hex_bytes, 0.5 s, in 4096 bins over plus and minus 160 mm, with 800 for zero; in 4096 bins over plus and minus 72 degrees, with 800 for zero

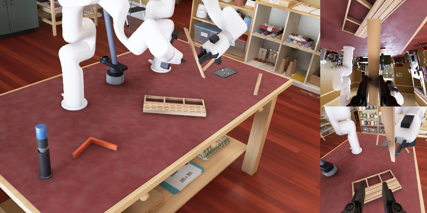R 102 603 1441, 26 52 82, 94 5 -33, 34. L 247 644 1584, -72 50 -48, 56 0 -83, 20. Camera 915, 4 51 86, 100 -8 0

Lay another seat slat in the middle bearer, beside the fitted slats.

8B880172D6C89D78479E66528048CE7065FF7ABD4B
